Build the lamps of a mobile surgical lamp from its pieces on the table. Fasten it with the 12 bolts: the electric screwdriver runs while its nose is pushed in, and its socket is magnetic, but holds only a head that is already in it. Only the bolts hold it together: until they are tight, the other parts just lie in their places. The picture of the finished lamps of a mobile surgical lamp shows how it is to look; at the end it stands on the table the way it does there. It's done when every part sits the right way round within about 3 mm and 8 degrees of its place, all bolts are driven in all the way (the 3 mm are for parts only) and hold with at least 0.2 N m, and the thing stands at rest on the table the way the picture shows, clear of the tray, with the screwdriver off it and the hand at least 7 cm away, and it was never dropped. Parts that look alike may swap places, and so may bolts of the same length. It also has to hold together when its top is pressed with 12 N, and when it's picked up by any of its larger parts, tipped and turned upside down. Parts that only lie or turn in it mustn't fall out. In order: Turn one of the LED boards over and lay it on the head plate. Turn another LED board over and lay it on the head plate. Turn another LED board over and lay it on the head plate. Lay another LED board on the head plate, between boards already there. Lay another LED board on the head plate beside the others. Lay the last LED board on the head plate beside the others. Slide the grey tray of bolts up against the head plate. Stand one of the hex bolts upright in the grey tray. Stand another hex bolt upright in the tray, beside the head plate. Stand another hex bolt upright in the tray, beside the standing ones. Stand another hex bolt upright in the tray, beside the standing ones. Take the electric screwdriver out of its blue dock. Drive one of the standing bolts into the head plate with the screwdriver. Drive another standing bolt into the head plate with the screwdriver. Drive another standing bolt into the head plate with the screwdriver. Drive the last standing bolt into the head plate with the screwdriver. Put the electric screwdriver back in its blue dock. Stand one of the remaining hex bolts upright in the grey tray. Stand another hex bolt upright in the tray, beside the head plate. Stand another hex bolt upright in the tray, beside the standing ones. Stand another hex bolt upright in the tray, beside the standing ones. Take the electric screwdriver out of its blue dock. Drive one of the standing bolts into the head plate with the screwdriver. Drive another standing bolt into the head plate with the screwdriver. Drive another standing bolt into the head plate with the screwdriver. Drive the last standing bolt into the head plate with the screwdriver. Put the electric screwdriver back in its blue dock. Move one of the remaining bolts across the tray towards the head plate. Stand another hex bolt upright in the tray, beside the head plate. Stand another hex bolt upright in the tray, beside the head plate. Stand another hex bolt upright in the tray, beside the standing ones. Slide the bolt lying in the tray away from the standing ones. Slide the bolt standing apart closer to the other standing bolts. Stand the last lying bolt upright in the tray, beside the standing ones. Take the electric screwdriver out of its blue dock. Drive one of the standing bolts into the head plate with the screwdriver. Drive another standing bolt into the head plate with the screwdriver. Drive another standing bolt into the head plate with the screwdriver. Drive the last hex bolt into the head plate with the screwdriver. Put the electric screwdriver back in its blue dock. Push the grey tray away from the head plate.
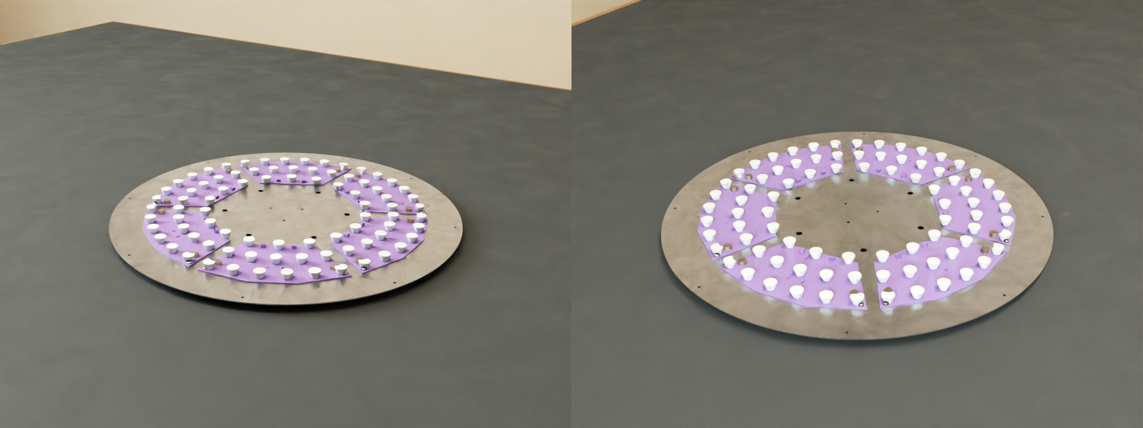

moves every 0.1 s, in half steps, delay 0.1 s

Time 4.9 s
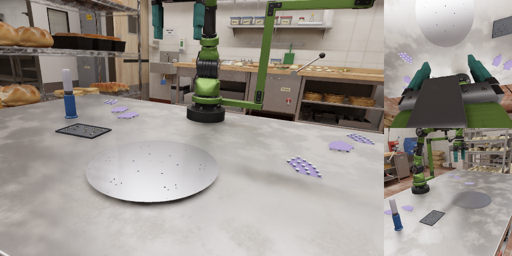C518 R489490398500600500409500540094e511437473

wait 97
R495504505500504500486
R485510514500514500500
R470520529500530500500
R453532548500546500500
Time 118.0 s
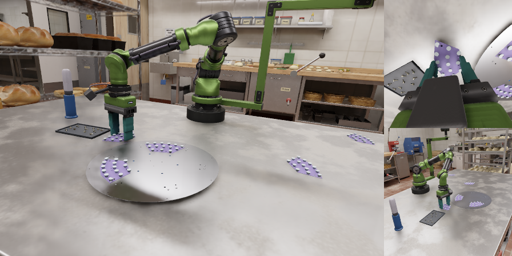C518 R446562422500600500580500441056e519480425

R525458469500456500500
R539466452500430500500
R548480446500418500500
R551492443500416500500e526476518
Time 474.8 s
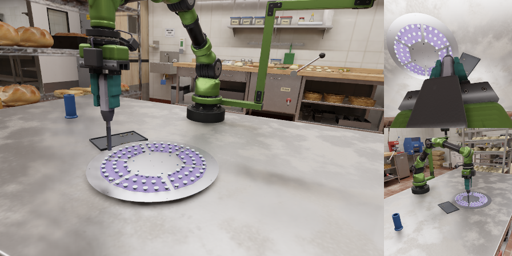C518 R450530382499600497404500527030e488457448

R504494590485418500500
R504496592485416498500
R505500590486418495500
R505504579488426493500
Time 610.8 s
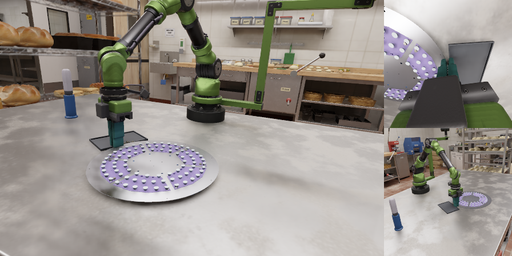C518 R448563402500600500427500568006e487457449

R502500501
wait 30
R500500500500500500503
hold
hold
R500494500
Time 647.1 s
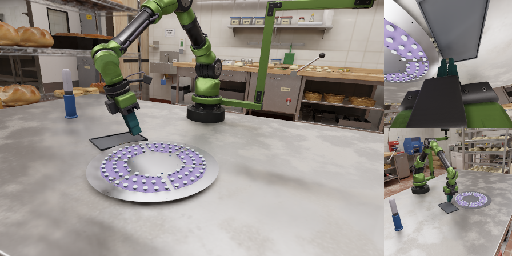C518 R460558415518597513442499581006e492451454

R510514489481506528500
R503516495491504513500
hold
R500502500
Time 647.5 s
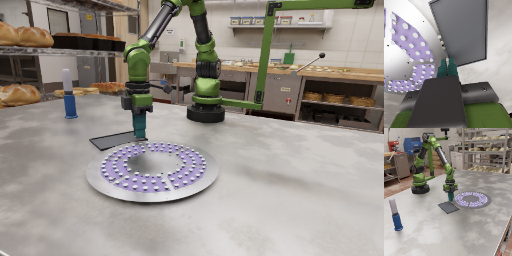C518 R462560413500600500446500584006e497448455

hold
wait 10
R499506498501498502500
R497512495
R494512493
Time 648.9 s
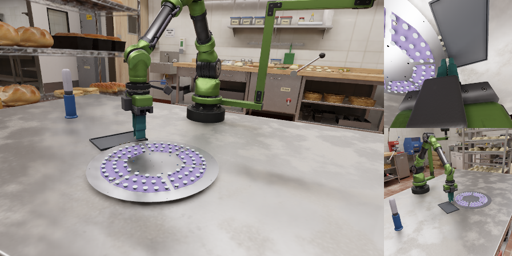C518 R462561413500600500445499584006e497449454

R490506492
R487502491
R490500492
hold
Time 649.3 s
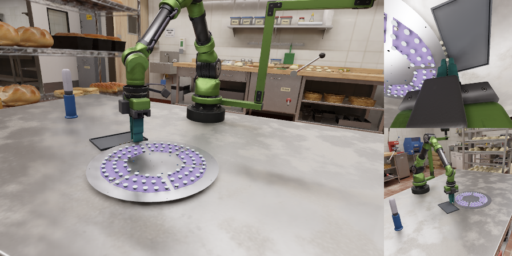C518 R459563411500600501445499584006e495450453

hold
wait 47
R500500500500500500503
hold
R500498500
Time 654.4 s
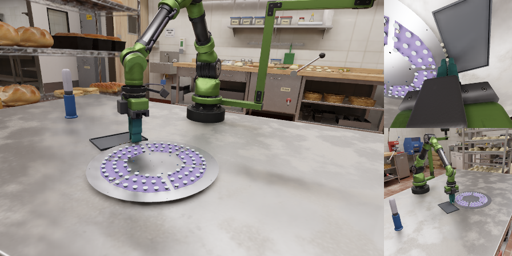C518 R459563411500600500445499584006e495450453

R500492500500500500540
R497480505500500500540
R490466511500502500540
R475462531500506500529
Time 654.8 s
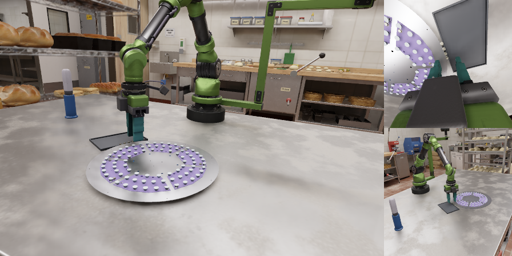C518 R459559412500600500445499584045e496449454

R457464557500510500500
R443466573500514500500
R436466577500514500500
R434468580500514500500
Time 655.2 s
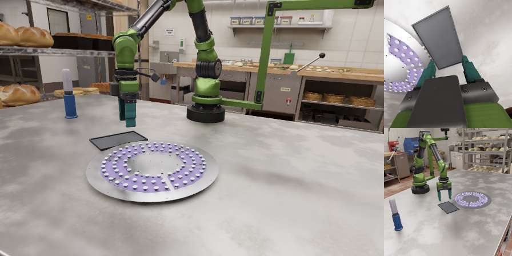C518 R447550426499600500454500589066e494444464

R437470581500514500500
R437470581500516500500
R437470583502516499500
R435468584502514499500
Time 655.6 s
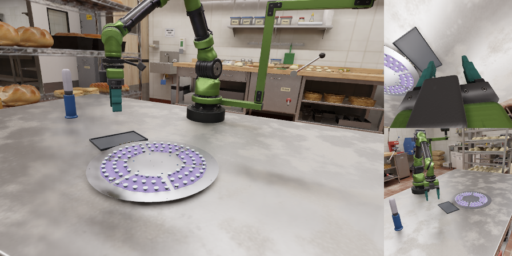C518 R435545442500600500463500593066e492442470

R435470582500514500500
R433470582500516500500
R435470584500516500500
R435470584501514502500
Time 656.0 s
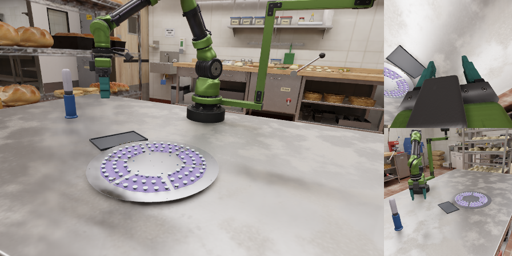C518 R420538460500600500473500596066e487442475

R432470578501514502500
R431476566502512499500
R430484548502510499500
R427494528500506500500
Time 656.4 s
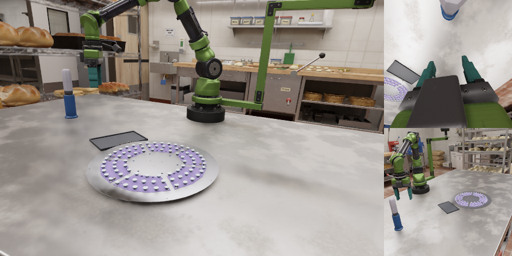C518 R406532476500600500483500598066e480445478

R426500510
R435502497501502502500
R448502493
R467502494
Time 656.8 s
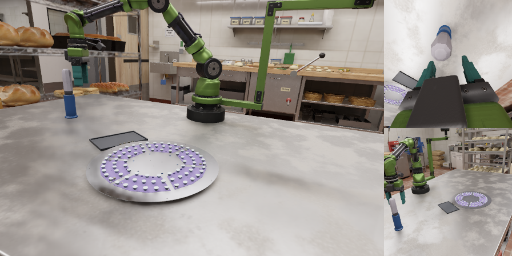C518 R391532477500600500485500599066e468454478

hold
hold
hold
hold
hold
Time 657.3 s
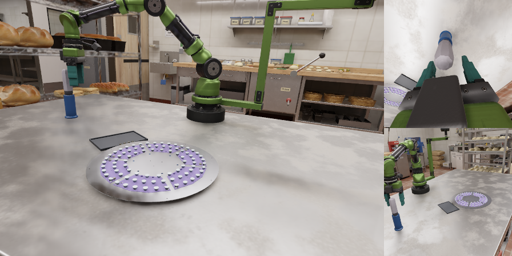C518 R388532477499600500485499599066e464457478

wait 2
R494504500500506500500
R483510498500516500500
R474514497499526498500
R472516495498532499500
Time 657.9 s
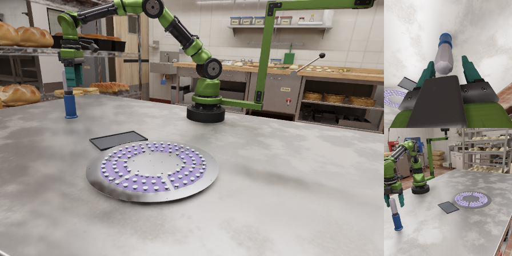C518 R386533477500600500493499600066e463459477

R472514495498532501500
R474512495501526502500
R482508494500518500500
R491504498500508500500
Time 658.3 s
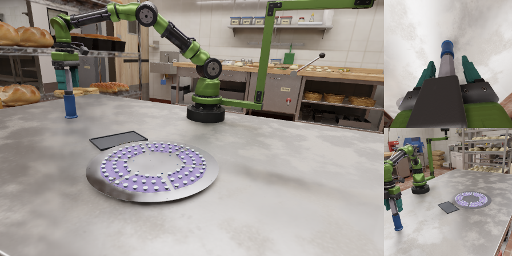C518 R380536475500600500514500599066e457466476

R498500501
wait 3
R500500500500500500460
R500500500500500500460
R500500500500500500460
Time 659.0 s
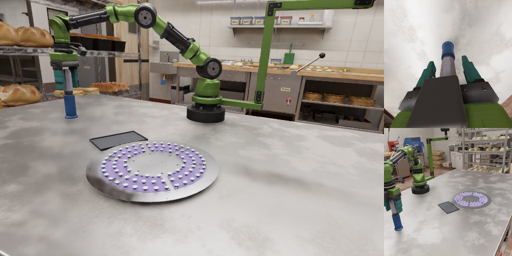C518 R379536475500600500516500599066e456467476

hold
R500500500500500500460
R500500500500500500460
hold
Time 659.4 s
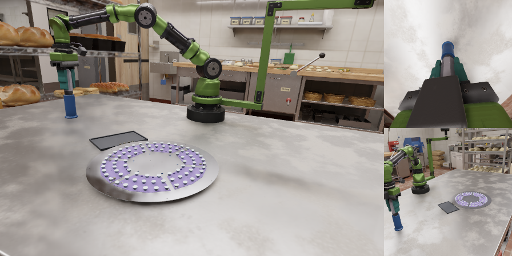C518 R379536475500600500516500599030e456467476

hold
hold
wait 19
R500492500
R500474500
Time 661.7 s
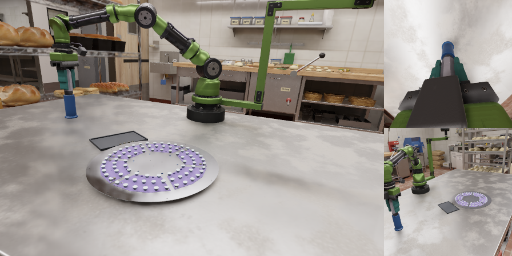C518 R379536475500600500516500599030e456467476

R500452500
R498432501
R500418500
R500408500
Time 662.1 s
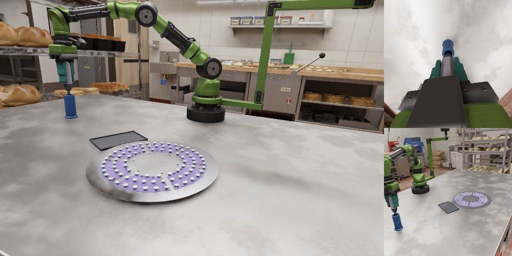C518 R379527475500600500516500599030e457466477

R511412493500498500500
R535432476500490500500
R555458458500478500500
R567488443500464500500
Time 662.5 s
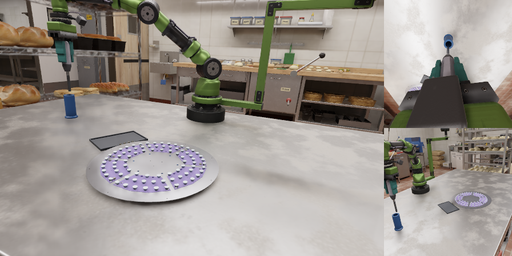C518 R383510473500600500513500599030e460462478

R573510433501450502500
R576520430499438504500
R575520432497430505500
R575522434497424505500
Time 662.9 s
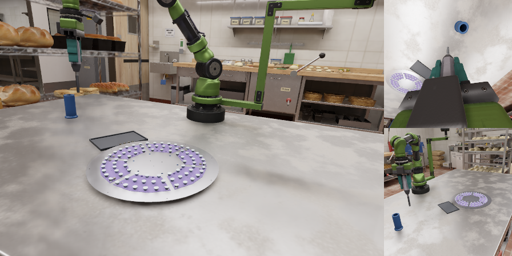C518 R398510459497600499478500597030e476449474

R577524434497422505500
R577526434495420505500
R577526432493420504500
R578526429493420504500
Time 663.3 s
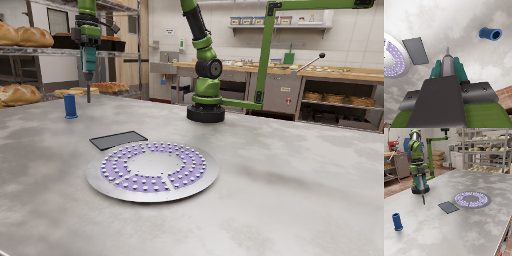C518 R415516445495600494427500568030e489442476

R578524429492420502500
R579524433492420502500
R580524437492420500500
R581524439492420500500
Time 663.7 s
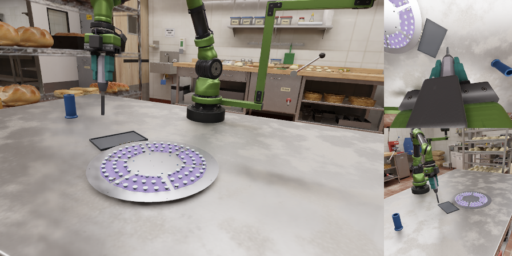C518 R432522430498599486401500514030e495439478

R578524442493422498500
R574524445493430498500
R560528455495444497500
R538530471498466499500
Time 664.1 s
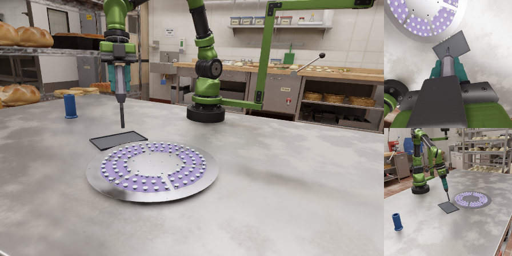C518 R449528417508598482409500458030e495439476

R517524487498486499500
R505512497
hold
R500498500
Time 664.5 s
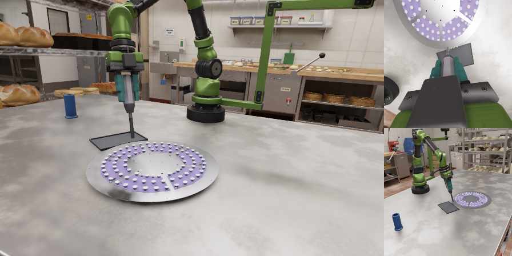C518 R455533413512598482417500444030e494440474

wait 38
R500500500
R497502503
R496504507
R496506509
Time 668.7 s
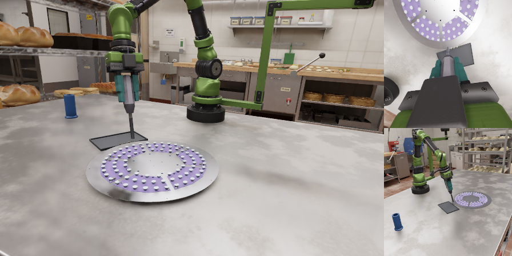C518 R454534413512598482417500444030e493440474

R497506505
R498506501502498501500
R500506500
R502504499500500500500
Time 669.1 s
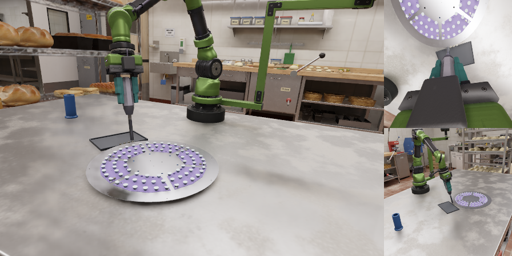C518 R454535414511598483417500444030e493441474

R502504499
R501504498
R500498500
hold
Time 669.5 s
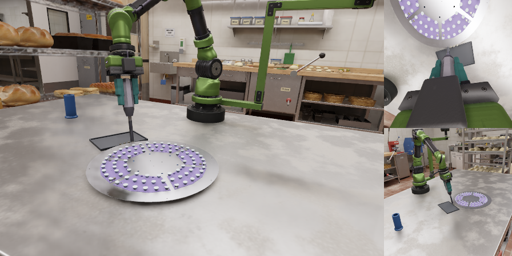C518 R454536414511598483417500444030e493441474

hold
hold
hold
hold
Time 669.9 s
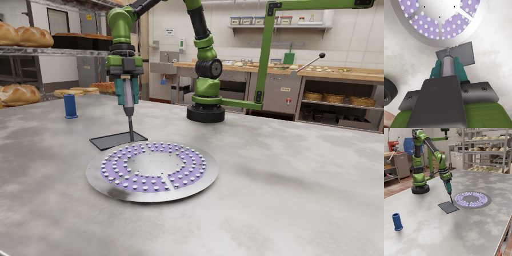C518 R454536414511598483417500444030e493441474

hold
hold
hold
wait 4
R502500501
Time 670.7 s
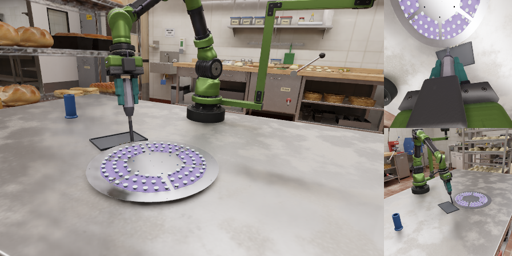C518 R454536414511598483417500444030e493441474

hold
R504502499
R503502497
R501500496
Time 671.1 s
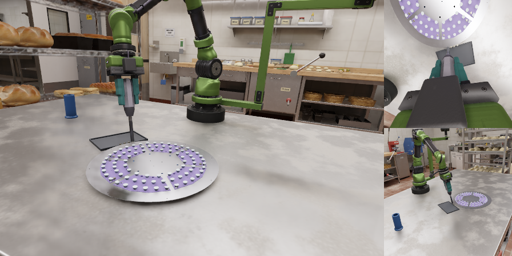C518 R454536414511598483417499444030e493441474

hold
R497502497
R496502499
R496502501
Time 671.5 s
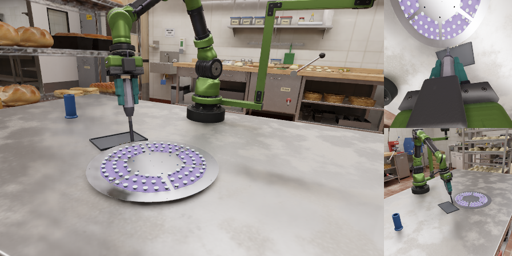C518 R454536414512598483417500444030e493441473

R497500503
R499500504
R503502503
R505500503
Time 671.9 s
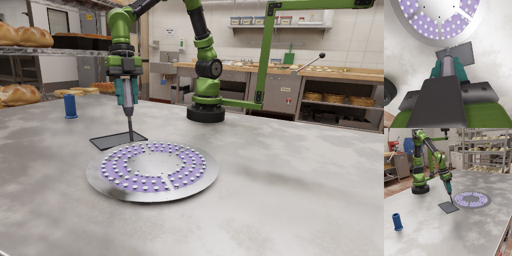C518 R454536414511598482417499444030e493441474

hold
R504500499
R503500497
R501500498
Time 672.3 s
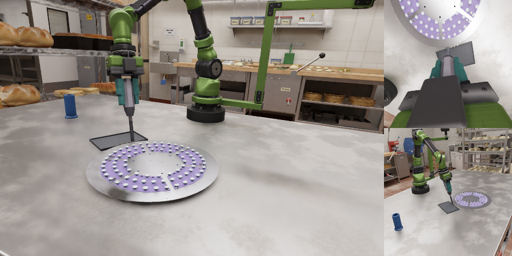C518 R454536414511598483417499444030e493440474

R498500499
hold
hold
hold
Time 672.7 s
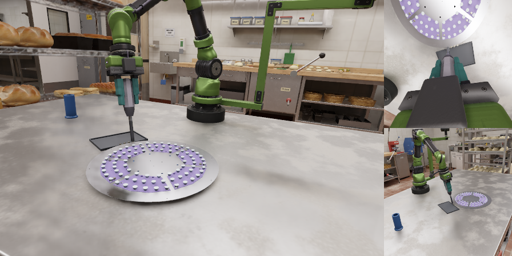C518 R454536414512598483417500444030e493441474

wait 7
R500502500
R499506498
R499510498
R499510498
hold
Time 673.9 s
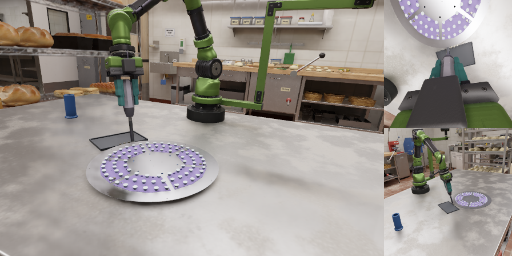C518 R454536414512598483417500444030e493441473

hold
R502502501
R503486503
R503472503
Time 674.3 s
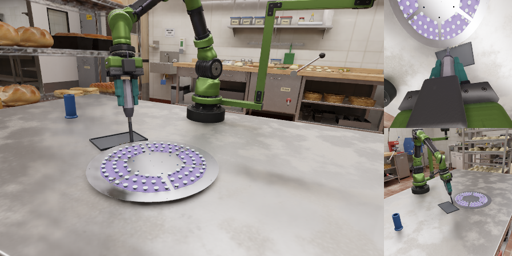C518 R454536414512598483417500444030e493441474

R501466496
R506472490
R504484493
hold
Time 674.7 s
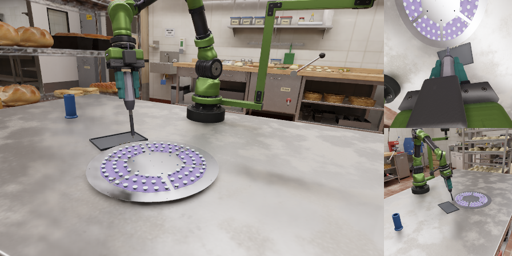C518 R455530413511598483417500444030e495440475

R500498500
R500498500
hold
hold
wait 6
